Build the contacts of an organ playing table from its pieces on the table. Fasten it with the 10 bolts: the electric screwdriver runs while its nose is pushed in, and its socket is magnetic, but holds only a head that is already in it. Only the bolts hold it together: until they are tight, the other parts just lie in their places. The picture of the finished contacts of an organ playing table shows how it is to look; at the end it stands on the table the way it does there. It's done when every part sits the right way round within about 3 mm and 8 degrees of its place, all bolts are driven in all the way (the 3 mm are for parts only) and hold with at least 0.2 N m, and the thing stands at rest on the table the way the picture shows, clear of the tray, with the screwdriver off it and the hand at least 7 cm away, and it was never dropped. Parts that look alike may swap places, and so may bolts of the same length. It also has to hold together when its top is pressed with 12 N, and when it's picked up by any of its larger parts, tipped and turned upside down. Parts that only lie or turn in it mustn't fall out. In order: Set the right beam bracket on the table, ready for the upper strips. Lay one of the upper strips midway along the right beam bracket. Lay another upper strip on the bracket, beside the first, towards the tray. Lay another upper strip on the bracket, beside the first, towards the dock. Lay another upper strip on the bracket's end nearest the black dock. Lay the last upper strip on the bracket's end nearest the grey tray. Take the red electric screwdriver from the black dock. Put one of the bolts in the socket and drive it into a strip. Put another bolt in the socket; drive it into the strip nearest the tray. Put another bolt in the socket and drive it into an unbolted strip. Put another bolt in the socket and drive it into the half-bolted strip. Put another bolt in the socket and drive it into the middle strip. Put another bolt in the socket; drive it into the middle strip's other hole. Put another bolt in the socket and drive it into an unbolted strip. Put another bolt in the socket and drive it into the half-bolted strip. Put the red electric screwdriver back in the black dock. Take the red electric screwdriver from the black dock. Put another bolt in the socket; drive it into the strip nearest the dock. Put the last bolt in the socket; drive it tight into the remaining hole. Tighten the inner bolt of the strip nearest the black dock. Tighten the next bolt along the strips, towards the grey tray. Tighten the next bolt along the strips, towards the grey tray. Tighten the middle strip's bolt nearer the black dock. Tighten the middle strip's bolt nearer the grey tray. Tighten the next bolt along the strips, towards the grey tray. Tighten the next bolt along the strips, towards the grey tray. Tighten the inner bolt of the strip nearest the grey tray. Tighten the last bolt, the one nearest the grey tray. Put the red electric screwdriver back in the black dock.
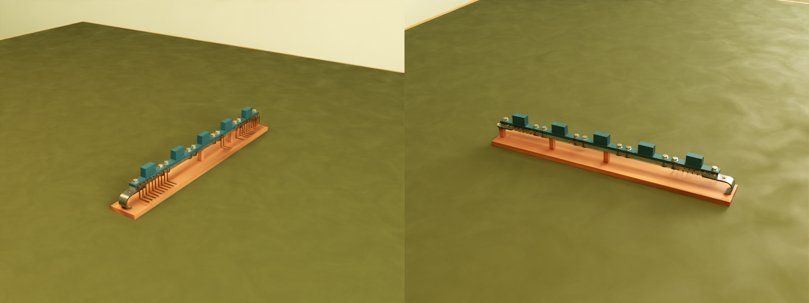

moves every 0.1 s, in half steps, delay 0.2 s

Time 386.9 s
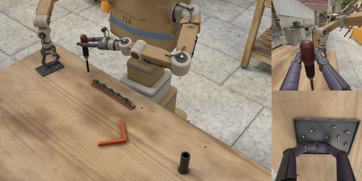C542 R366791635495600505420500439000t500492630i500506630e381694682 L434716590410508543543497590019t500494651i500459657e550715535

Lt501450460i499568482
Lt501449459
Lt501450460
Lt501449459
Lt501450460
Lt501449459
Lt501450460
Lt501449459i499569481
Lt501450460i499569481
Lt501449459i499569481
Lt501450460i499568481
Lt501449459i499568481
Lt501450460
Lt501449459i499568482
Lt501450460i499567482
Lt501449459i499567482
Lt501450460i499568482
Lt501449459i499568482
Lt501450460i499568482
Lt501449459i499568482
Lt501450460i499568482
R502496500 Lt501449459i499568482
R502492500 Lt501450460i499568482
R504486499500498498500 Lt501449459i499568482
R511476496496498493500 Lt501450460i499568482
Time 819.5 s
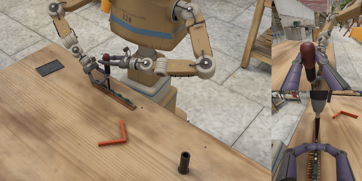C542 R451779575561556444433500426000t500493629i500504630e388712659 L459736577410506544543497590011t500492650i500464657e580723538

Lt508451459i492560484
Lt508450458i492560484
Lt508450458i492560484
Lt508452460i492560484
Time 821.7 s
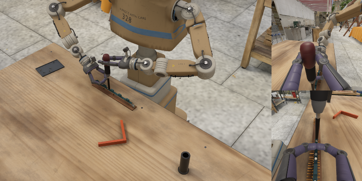C542 R451779575561556444433500426000t500493629i500504630e388712659 L459736577410506544543498590013t500492650i500463657e580723538

L500506502t508450457i492561483
L500506502t508451459i492561483
Lt508453461i492561483
Lt508450458i492561483
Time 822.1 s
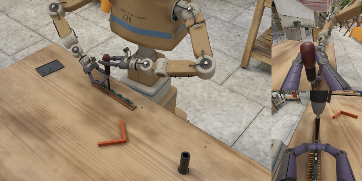C542 R451779575561556444433500426000t500493629i500504630e388712659 L459737578410506544544498590011t500492650i500464657e580724538

Lt508452460i492561483
Lt508453462i492561483
Lt508451459i492561483
Lt508452460i492561483
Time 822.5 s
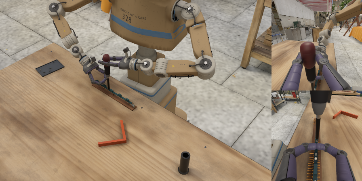C542 R451779575561556444433500426000t500493629i500504630e388712659 L459737578410506544543498590012t500492650i500464657e580724538

Lt508449456i492561483
Lt508450458i492561483
Lt508452461i492561483
Lt508451459i492561483
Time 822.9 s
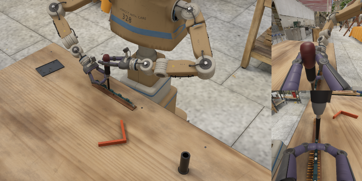C542 R451779575561556444433500426000t500493629i500504630e388712659 L459737578410506544543498590011t500492650i500464657e580724538

Lt508450458i492561483
Lt508452461i492561483
Lt508450458i492561483
Lt508451459i492561483
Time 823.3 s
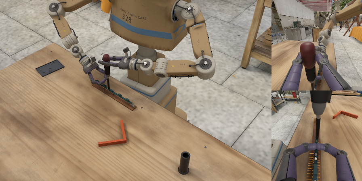C542 R451779575561556444433500426000t500493629i500504630e388712659 L459737578410506544543498590012t500492650i500464657e580724538

Lt508452461i492561483
Lt508450459i492561483
Lt508451459i492561483
Lt508452461i492561483
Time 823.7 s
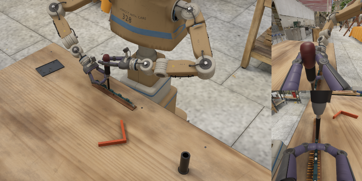C542 R451779575561556444433500426000t500493629i500504630e388712659 L459737578410506544543498590012t500492650i500464657e580724538

Lt508452461i492561483
Lt508453462i492561483
Lt508450458i492561483
Lt508452461i492561483
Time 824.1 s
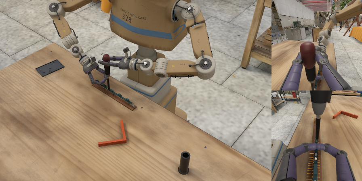C542 R451779575561556444433500426000t500493629i500504630e388712659 L459737578410506544543498590011t500492650i500464657e580724538

Lt508450457i492561483
Lt508450458i492561483
Lt508452460i492561483
Lt508450457i492561483
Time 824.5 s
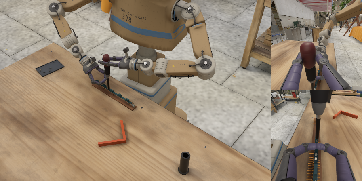C542 R451779575561556444433500426000t500493629i500504630e388712659 L459737578410506544543498590012t500492650i500464657e580724538

Lt508452460i492561483
Lt508453462i492561483
Lt508451458i492561483
Lt508452461i492561483
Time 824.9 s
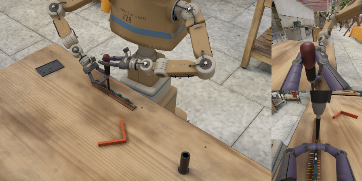C542 R451779575561556444433500426000t500493629i500504630e388712659 L459737578410506544543498590011t500492650i500464657e580724538

Lt508450458i492561483
Lt508451459i492561483
Lt508452460i492561483
Lt508452461i492561483
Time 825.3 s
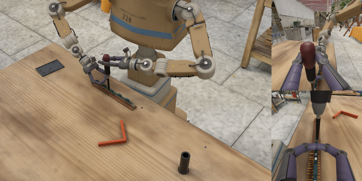C542 R451779575561556444433500426000t500493629i500504630e388712659 L459737578410506544543498590012t500492650i500464657e580724538

Lt508450458i492561483
Lt508451459i492561483
Lt508452461i492561483
Lt508452461i492561483
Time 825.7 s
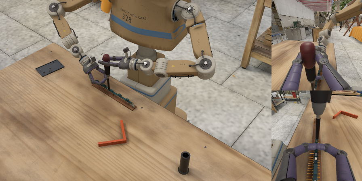C542 R451779575561556444433500426000t500493629i500504630e388712659 L459737578410506544543498590012t500492650i500464657e580724538

Lt508450457i492561483
Lt508452461i492561483
Lt508452461i492561483
Lt508450458i492561483
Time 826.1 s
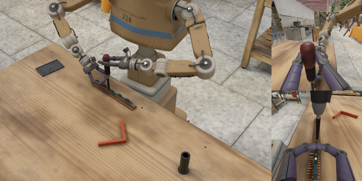C542 R451779575561556444433500426000t500493629i500504630e388712659 L459737578410506544543498590011t500492650i500464657e580724538

Lt508452460i492561483
Lt508452461i492561483
Lt508452461i492561483
Lt508450458i492561483
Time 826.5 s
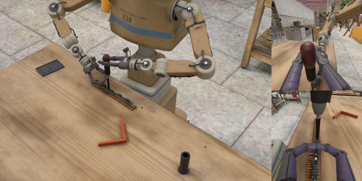C542 R451779575561556444433500426000t500493629i500504630e388712659 L459737578410506544543498590012t500492650i500464657e580724538

Lt508452461i492561483
Lt509449456i492561483
Lt508450458i492561483
Lt508450457i492561483
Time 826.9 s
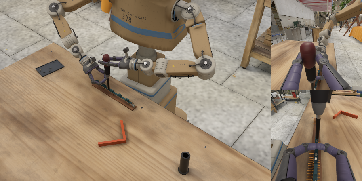C542 R451779575561556444433500426000t500493629i500504630e388712659 L459737578410506544543498590012t500492650i500464657e580724538

Lt508452461i492561483
Lt508450457i492561483
Lt508452460i492561483
Lt508453462i492561483
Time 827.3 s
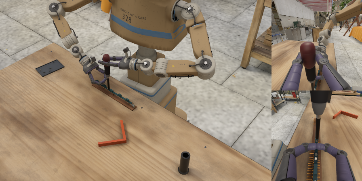C542 R451779575561556444433500426000t500493629i500504630e388712659 L459737578410506544543498590011t500492650i500464657e580724538

L502498502t508450458i492561483
L502492502t508452461i492561483
L502492502t509449456i492561483
Lt508450459i492561483
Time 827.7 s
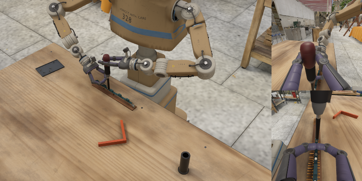C542 R451779575561556444433500426000t500493629i500504630e388712659 L459737578410506544543498590011t500492650i500464657e580724538

Lt508449457i492561483
Lt508450458i492561483
Lt508450458i492561483
Lt508450459i492561483
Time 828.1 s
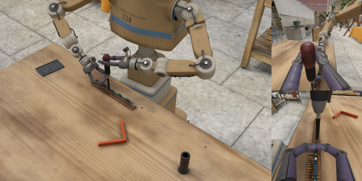C542 R451779575561556444433500426000t500493629i500504630e388712659 L459736577410506543543498590012t500492650i500464657e580723538

Lt508451459i492561483
Lt508452461i492561483
Lt508452460i492561483
Lt509449456i492561483
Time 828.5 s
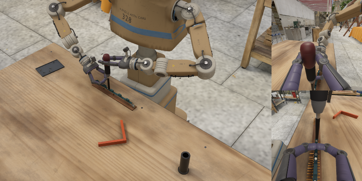C542 R451779575561556444433500426000t500493629i500504630e388712659 L459736577410506544543498590012t500492650i500464657e580723538

Lt508451459i492561483
Lt508453462i492561483
Lt508450458i492561483
Lt508452461i492561483
Lt509449456i492561483
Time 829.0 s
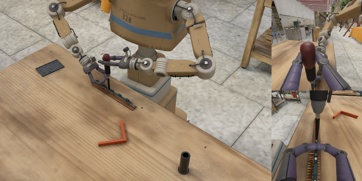C542 R451779575561556444433500426000t500493629i500504630e388712659 L459736578410506544543497590011t500492650i500464657e580723538

Lt508450457i492561483
Lt508451459i492561483
Lt508452461i492561483
Lt508451459i492561483
Lt508451460i492561483
Lt508450457i492561483
Lt508450458i492561483
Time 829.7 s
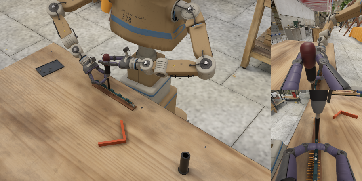C542 R451779575561556444433500426000t500493629i500504630e388712659 L459736578410506544543497590011t500492650i500464657e580723538

Lt508450458i492561483
Lt508452461i492561483
Lt508450458i492561483
Lt508450458i492561483
Lt508452460i491561483
Lt508452461i491561483
Lt509450457i491561483
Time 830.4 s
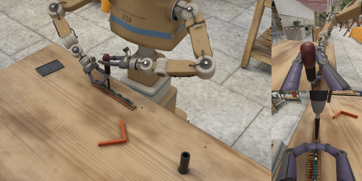C542 R451779575561556444433500426000t500493629i500504630e388712659 L459736577410506544543497590012t500492650i500464657e580723538

Lt508451459i491561483
Lt508453462i491561483
Lt508450458i491561483
Lt508452460i491561483
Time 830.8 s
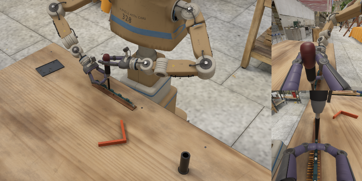C542 R451779575561556444433500426000t500493629i500504630e388712659 L459736577410506544543497590011t500492650i500464657e580723538

Lt508453462i491561483
Lt508451459i491561483
Lt508452460i491561483
Lt509450458i491561483
Lt508451459i491561483
Lt508453462i491561483
Lt509450457i491561483
Lt508450458i491561483
Lt508452461i491561483
Lt508451459i491561483
Lt508451459i491561483
Lt508452461i491561483
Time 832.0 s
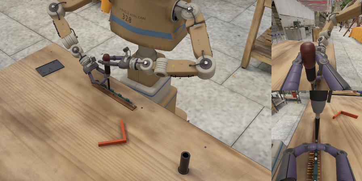C542 R451779575561556444433500426000t500493629i500504630e388712659 L459736577410506544543497590011t500492650i500464657e580723538

Lt509450457i491561483
Lt508452461i491561483
Lt509450458i491561483
Lt509450457i491561483
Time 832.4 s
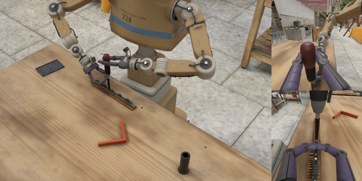C542 R451779575561556444433500426000t500493629i500504630e388712659 L459736577410506544543497590011t500492650i500464657e580723538

Lt508452461i491561483
Lt508453462i491561483
Lt509450458i491561483
Lt508453461i491561483
Lt509450457i491560483
Lt508450458i491561483
Lt508453461i491560483
Lt509450457i491560484
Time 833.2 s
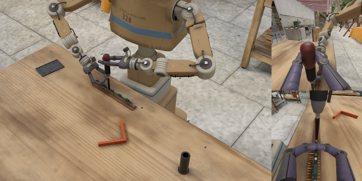C542 R451779575561556444433500426000t500493629i500504630e388712659 L459736577410506544543497590011t500491650i500464657e580723538

Lt508452460i491560484
Lt508453462i491560484
Lt509451458i491561484
Lt508452461i491561484
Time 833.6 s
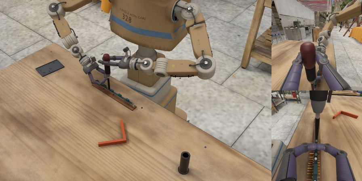C542 R451779575561556444433500426000t500493629i500504630e388712659 L459736577410506544543497590011t500491650i500464657e580723538

Lt509450458i491561483
Lt508451459i491561483
Lt508452460i491562483
Lt508452461i491560483
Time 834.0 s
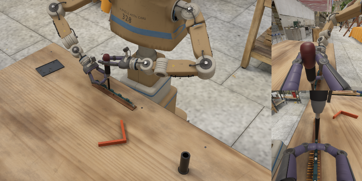C542 R451779575561556444433500426000t500493629i500504630e388712659 L459736577410506544543497590012t500492650i500463657e580723538

Lt509450458i491560483
Lt508451459i491560483
Lt508453461i491560484
Lt509450458i491560484
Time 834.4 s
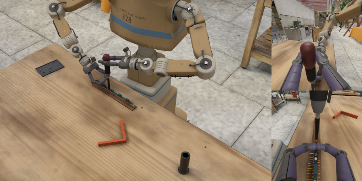C542 R451779575561556444433500426000t500493629i500504630e388712659 L459736577410506544543497590011t500492650i500465657e580723538

Lt508451459i491560484
Lt508453462i491561484
Lt508451459i491561483
Lt508452460i491561483
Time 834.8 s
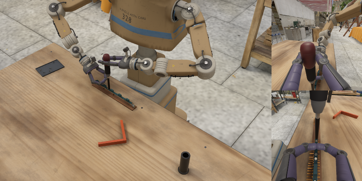C542 R451779575561556444433500426000t500493629i500504630e388712659 L459736577410506544543497590012t500492650i500463657e580723538

Lt509450457i491561483
Lt508452461i491560483
Lt509450458i491560483
Lt508451459i491560484
